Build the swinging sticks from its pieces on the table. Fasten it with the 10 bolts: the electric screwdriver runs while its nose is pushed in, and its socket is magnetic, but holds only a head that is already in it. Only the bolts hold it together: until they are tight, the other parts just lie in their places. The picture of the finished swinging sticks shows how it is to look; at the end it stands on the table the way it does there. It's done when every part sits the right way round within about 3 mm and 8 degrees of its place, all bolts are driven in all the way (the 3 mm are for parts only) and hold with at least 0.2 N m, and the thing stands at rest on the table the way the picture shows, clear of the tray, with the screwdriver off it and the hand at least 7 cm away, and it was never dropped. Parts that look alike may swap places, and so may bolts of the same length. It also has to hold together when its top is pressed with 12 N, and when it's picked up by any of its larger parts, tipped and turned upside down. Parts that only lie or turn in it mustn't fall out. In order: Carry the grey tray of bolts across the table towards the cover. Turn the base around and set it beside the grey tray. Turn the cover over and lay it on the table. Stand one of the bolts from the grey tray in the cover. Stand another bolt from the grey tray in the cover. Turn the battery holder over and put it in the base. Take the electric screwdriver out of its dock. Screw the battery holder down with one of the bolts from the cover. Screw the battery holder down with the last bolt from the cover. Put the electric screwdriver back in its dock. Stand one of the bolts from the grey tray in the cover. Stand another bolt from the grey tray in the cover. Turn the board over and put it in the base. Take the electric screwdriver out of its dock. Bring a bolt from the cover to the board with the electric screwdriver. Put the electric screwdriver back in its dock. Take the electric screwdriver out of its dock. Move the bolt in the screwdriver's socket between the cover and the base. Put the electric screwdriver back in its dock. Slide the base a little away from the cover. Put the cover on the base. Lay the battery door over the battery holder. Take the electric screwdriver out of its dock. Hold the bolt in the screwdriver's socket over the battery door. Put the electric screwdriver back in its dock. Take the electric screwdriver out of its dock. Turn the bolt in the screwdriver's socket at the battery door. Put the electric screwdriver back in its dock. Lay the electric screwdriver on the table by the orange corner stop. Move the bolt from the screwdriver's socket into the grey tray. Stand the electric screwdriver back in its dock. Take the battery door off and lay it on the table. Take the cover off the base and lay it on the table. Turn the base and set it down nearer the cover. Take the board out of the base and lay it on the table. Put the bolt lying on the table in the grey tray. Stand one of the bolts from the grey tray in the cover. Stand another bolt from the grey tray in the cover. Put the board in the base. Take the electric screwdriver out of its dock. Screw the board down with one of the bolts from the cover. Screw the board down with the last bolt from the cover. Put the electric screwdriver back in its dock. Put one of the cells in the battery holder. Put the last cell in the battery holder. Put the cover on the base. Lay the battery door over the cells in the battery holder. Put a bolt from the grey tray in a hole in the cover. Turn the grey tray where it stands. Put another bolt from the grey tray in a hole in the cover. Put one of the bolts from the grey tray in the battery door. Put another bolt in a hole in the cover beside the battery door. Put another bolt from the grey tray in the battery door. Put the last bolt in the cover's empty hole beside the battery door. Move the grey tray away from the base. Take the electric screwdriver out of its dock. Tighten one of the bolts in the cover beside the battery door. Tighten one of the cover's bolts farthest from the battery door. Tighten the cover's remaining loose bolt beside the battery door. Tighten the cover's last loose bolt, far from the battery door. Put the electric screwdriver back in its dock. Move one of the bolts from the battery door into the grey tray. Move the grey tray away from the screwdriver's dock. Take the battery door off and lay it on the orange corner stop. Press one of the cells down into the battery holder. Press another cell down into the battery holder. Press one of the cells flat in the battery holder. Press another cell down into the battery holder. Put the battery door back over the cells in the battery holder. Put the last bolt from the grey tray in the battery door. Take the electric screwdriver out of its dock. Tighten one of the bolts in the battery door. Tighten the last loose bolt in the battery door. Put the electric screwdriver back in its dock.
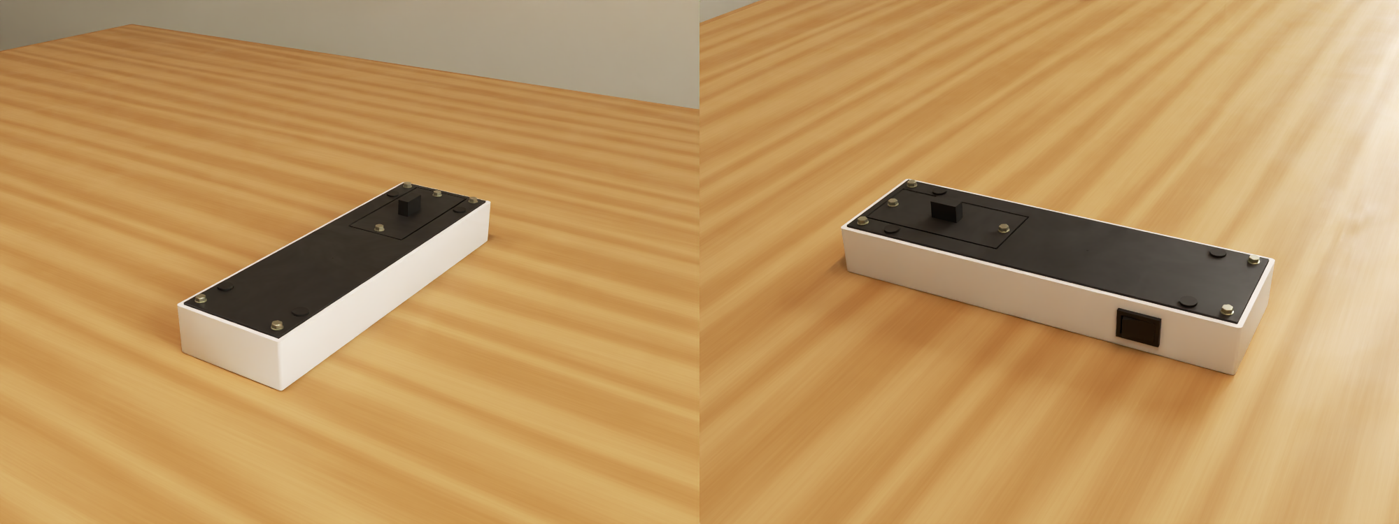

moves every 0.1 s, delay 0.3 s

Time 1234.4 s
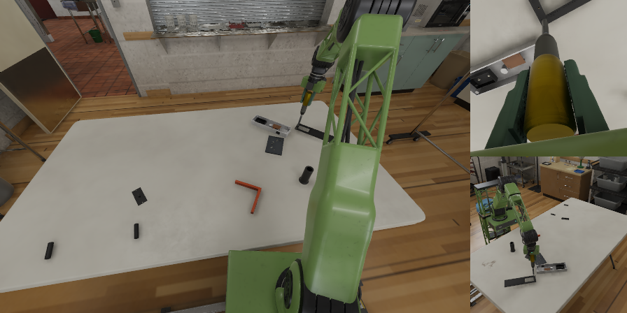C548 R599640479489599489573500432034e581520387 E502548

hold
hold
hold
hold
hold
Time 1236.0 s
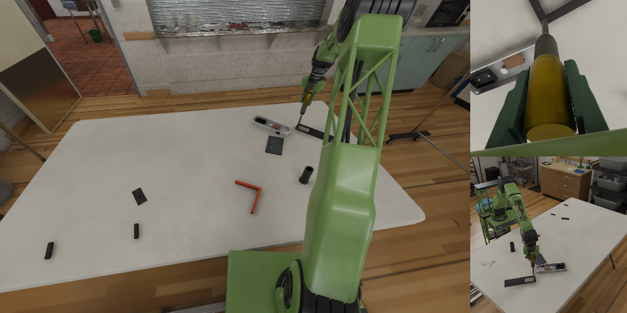C548 R599640479489599489573500432034e581520387 E502548

hold
hold
hold
hold
hold
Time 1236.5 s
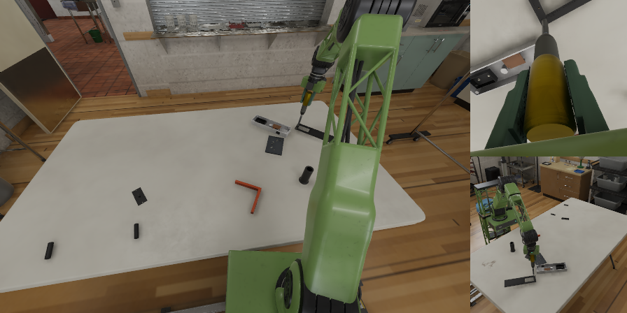C548 R599640479489599489573500432034e581520387 E502548

hold
hold
hold
hold
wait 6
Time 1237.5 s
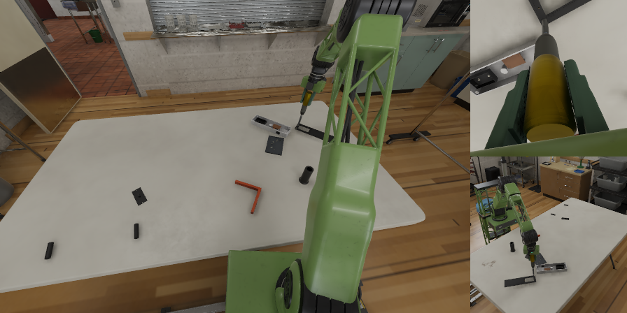C548 R599640479489599489573500432034e581520387 E502548

hold
hold
hold
hold
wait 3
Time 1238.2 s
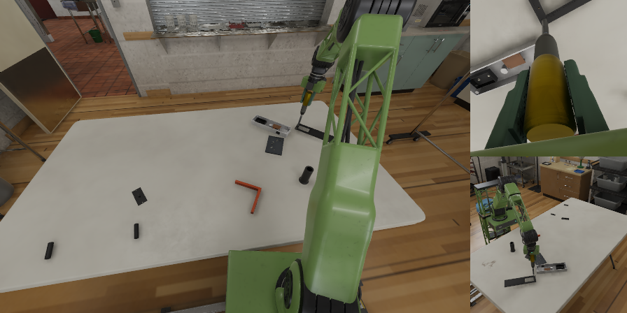C548 R599640479489599489573500432034e581520387 E502548

hold
hold
hold
hold
hold
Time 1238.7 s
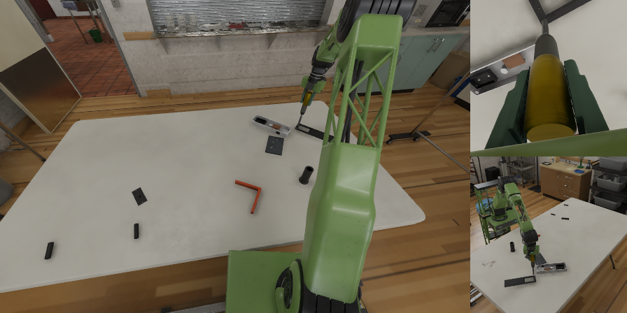C548 R599640479489599489573500432034e581520387 E502548

hold
hold
hold
hold
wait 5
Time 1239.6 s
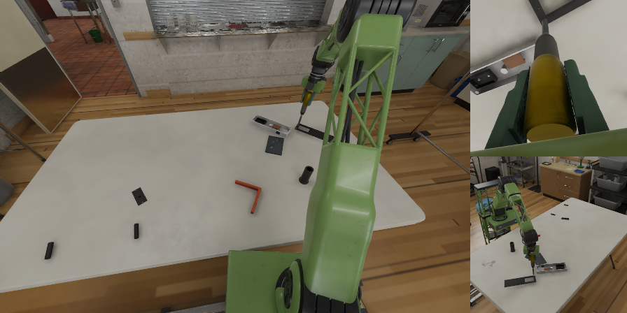C548 R599640479489599489573500432034e581520387 E502548

hold
hold
hold
hold
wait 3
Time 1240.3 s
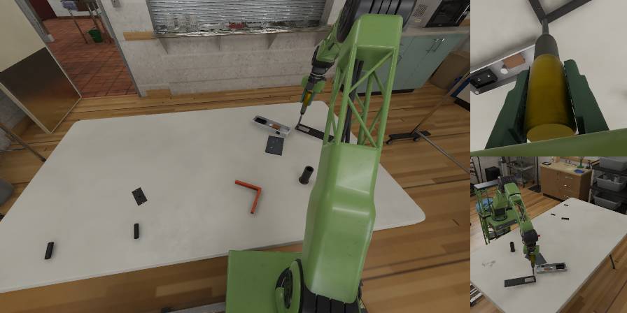C548 R599640479489599489573500432034e581520387 E502548

hold
hold
hold
hold
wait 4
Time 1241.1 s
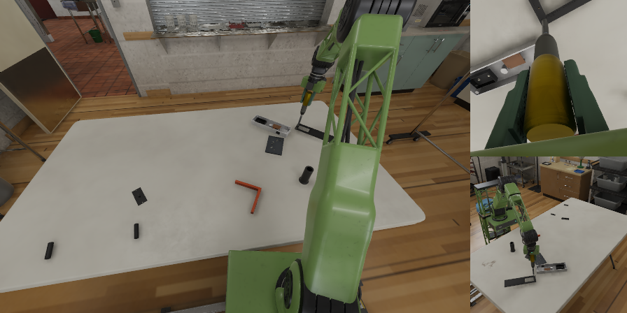C548 R599640479489599489573500432034e581520387 E502548

hold
hold
hold
hold
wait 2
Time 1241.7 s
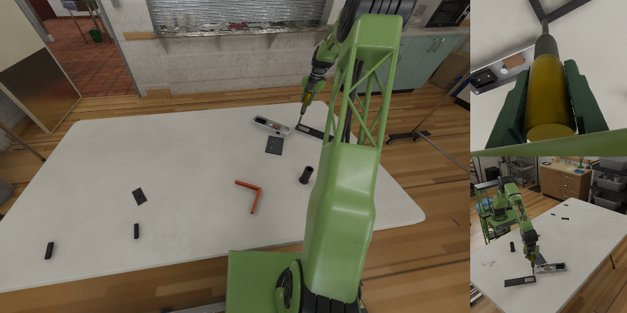C548 R599640479489599489573500432034e581520387 E502548

hold
hold
hold
hold
hold
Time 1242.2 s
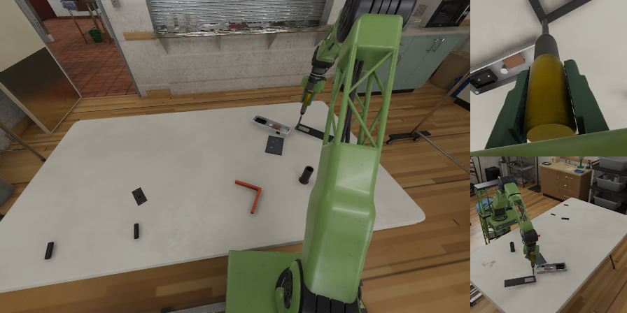C548 R599640479489599489573500432034e581520387 E502548

hold
hold
hold
hold
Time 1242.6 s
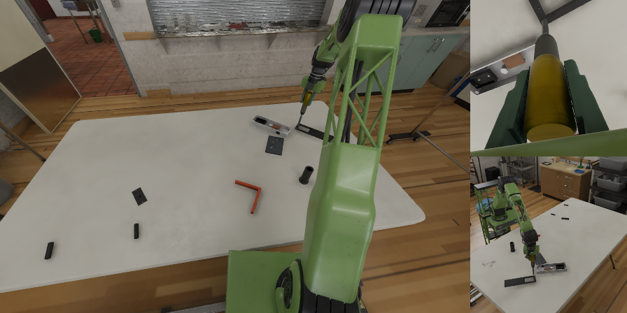C548 R599640479489599489573500432034e581520387 E502548

hold
hold
hold
hold
hold
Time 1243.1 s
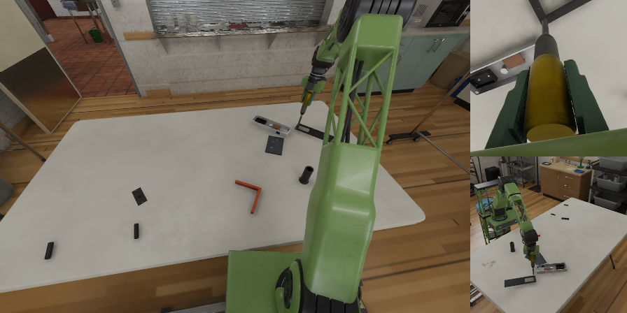C548 R599640479489599489573500432034e581520387 E502548

hold
hold
hold
hold
hold
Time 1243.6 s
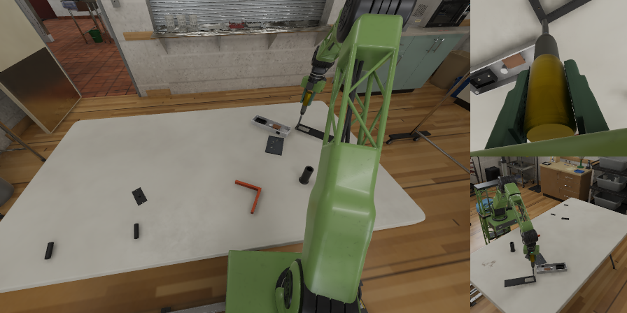C548 R599640479489599489573500432034e581520387 E502548

hold
hold
hold
hold
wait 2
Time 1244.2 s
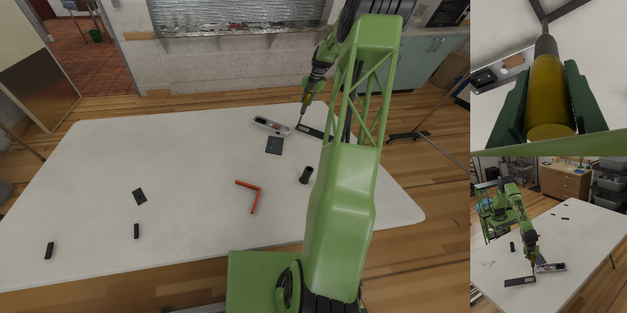C548 R599640479489599489573500432034e581520387 E502548

hold
hold
hold
hold
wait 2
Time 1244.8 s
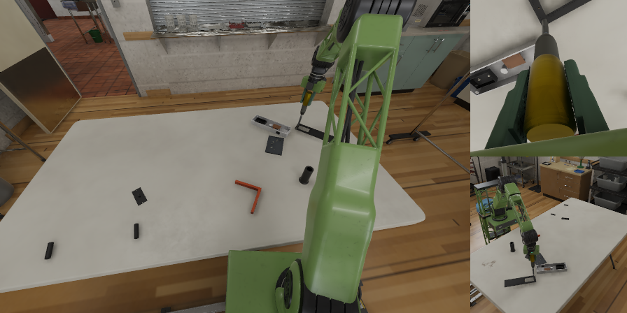C548 R599640479489599489573500432034e581520387 E502548

hold
hold
hold
hold
